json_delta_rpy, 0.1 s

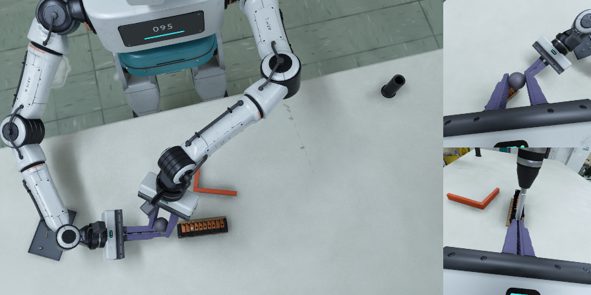R 585 -124 52, 10 89 -44, 99 -11 0, 3. L 591 -110 209, 34 -31 -89, -63 -78 3, 35. Base. Camera 727 7 1278, -27 7 -96, 22 97 1

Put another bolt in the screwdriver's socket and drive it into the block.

{"right": {"grip": 0.00}, "left": {"position": {"x": 0.2, "y": -0.5, "z": -1.1}, "grip": 0.20}}
